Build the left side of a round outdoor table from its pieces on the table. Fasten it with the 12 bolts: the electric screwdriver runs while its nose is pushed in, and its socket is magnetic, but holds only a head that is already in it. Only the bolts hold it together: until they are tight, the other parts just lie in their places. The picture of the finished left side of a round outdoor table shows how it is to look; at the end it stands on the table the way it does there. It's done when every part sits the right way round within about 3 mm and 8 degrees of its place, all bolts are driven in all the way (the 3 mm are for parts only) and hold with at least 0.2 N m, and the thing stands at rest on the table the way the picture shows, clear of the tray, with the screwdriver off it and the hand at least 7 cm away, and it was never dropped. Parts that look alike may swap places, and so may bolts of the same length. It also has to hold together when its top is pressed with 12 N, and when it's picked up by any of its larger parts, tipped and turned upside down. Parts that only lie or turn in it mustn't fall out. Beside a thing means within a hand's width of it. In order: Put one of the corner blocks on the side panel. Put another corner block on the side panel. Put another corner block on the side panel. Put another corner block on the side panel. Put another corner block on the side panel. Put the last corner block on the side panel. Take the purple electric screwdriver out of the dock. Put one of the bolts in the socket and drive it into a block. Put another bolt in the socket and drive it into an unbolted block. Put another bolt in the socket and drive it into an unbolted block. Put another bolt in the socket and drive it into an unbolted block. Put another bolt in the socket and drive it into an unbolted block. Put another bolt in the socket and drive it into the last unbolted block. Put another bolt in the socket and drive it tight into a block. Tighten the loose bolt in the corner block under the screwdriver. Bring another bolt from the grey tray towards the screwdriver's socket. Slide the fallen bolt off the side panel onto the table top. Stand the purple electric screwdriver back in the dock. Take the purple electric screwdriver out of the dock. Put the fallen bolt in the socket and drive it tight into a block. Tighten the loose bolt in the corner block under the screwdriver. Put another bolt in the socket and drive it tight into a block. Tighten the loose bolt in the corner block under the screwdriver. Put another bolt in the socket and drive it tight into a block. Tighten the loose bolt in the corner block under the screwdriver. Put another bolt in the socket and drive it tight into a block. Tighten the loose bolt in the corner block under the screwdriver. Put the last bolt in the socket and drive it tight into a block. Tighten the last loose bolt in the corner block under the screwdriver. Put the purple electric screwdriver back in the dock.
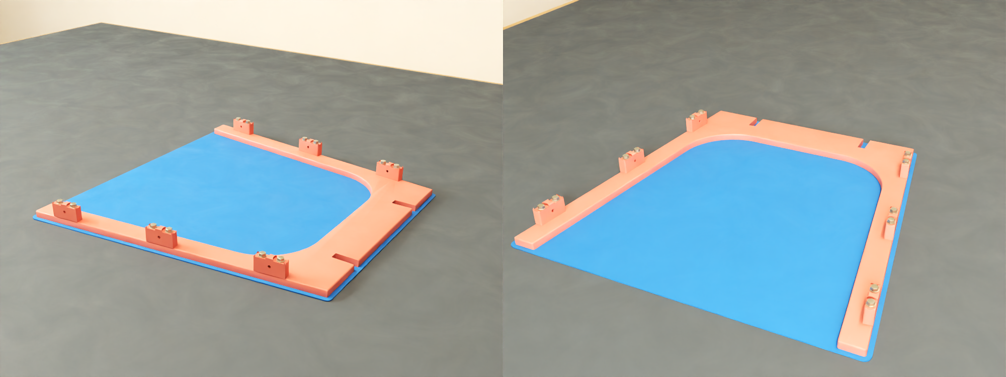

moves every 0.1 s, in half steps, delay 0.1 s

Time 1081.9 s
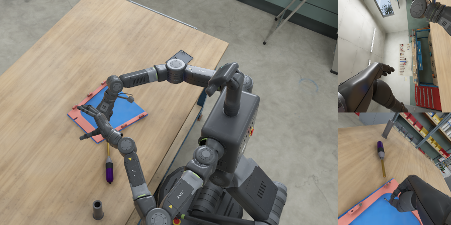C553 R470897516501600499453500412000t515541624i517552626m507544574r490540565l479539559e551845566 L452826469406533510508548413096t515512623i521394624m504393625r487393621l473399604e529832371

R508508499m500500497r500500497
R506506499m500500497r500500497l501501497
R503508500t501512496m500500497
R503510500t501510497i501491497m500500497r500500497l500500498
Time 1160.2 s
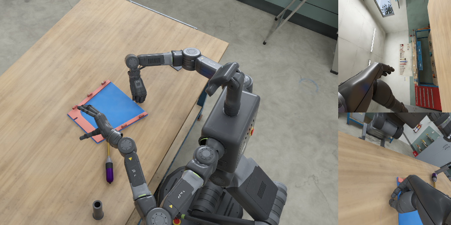C553 R511903563500600499542499409000t515538624i516556625m506544574r490540566l479539560e572852595 L452826469406533510508548413096t515512623i521394624m504393625r487393621l473399604e530832371

R511498506
R512498507
R512498507
R512498507
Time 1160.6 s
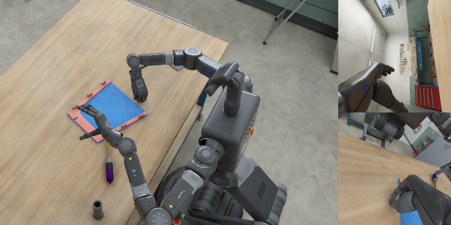C553 R513903565500600499542499409000t515538624i516556625m506544574r490540566l479539560e574852597 L452826469406533510508548413096t515512623i521394624m504393625r487393621l473399604e530832371

hold
hold
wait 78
R504496501
R503484503
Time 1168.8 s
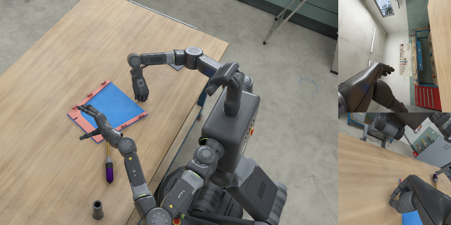C553 R514903565501600499542499409000t515538624i516556625m506544574r490540566l479539560e575852598 L452826469406533510508548413096t515512623i521394624m504393625r487393621l473399604e530832371

R503472503500504500500t500496500i500504500
R502462501500516500500t500492500i499508500
R502464501498530499500t500492500i499508500
R500474500497546500500
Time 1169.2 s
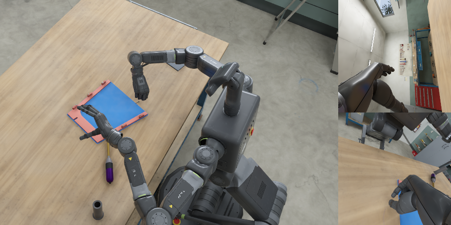C553 R514899565501600500538499408002t515535624i516559625m506544574r490540566l479539560e576851599 L452826469406533510508548413096t515512623i521394624m504393625r487393621l473399604e530832371

R500486500497556500500e546500532
R502494501497562500500
R502498501497564500500
R502500501497564500500
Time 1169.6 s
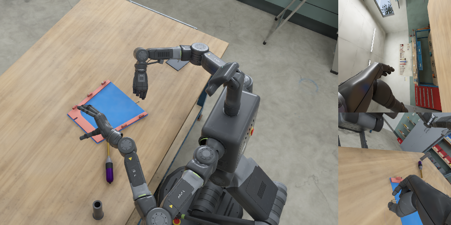C553 R514896565501600498503498400009t515529624i515564625m506544574r490540566l479539560e584850605 L452826469406533510508548413096t515512623i521394624m504393625r487393621l473399604e530832371

R501498498499564502500
R500496500499564502500e553494527
R500496500497564500500
R502496501497564500500
